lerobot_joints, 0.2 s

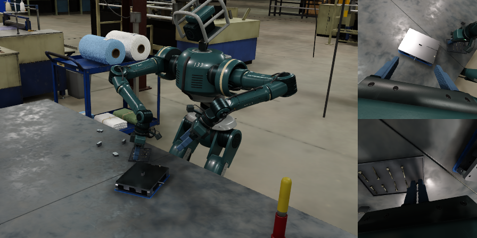R joints 86 10 -116 91 -105 70 -52, 440 -30 17, 15 -13 -98, 66 75 0, 6. L joints -48 104 37 108 123 -41 -43, 475 299 209, 39 -54 -74, -81 -58 0, 90. Torso joints 373. Base. Camera 1499 1239 816, -68 -64 -34, -69 72 3
{"right_j1.pos": 85.6, "right_j2.pos": 10.1, "right_j3.pos": -115.9, "right_j4.pos": 90.9, "right_j5.pos": -105.2, "right_j6.pos": 70.2, "right_j7.pos": -51.7, "right_grip.pos": 5, "left_j1.pos": -48.1, "left_j2.pos": 104.2, "left_j3.pos": 37.2, "left_j4.pos": 108.1, "left_j5.pos": 123.5, "left_j6.pos": -40.8, "left_j7.pos": -43.2, "left_grip.pos": 82, "t1.pos": 373.3, "forward.pos": 0.0, "left.pos": 0.0, "turn_left.pos": 0.0}

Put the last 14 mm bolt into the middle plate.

{"right_j1.pos": 86.4, "right_j2.pos": 10.8, "right_j3.pos": -114.9, "right_j4.pos": 91.6, "right_j5.pos": -104.7, "right_j6.pos": 70.3, "right_j7.pos": -51.1, "right_grip.pos": 0, "left_j1.pos": -48.1, "left_j2.pos": 104.2, "left_j3.pos": 37.1, "left_j4.pos": 108.1, "left_j5.pos": 123.5, "left_j6.pos": -40.8, "left_j7.pos": -43.2, "left_grip.pos": 82, "t1.pos": 373.4, "forward.pos": 0.0, "left.pos": 0.1, "turn_left.pos": 0.0}
